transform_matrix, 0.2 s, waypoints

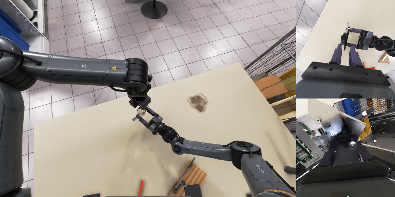R 407 37 161, 65 76 0, -74 63 23, 67. L 411 40 301, 0 1 -100, -65 -76 -1, 26. Base. Head 0 69. Camera 216 0 892, 36 0 -93, 0 -100 0
right matrix: -0.172 -0.743 0.646 0.407 0.152 0.628 0.763 0.037 -0.973 0.230 0.005 0.161; gripper: 0.067
left matrix: 0.763 -0.646 0.002 0.411 -0.646 -0.763 0.006 0.040 -0.002 -0.005 -1.000 0.301; gripper: 0.026
base: 0.000 0.000 0.000
head: 0.001 1.201

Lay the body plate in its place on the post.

right matrix: -0.166 -0.745 0.646 0.408 0.154 0.628 0.763 0.037 -0.974 0.227 0.011 0.163; gripper: 0.058
left matrix: 0.763 -0.646 -0.011 0.411 -0.646 -0.763 -0.007 0.040 -0.004 0.013 -1.000 0.295; gripper: 0.029
head: 0.002 1.201
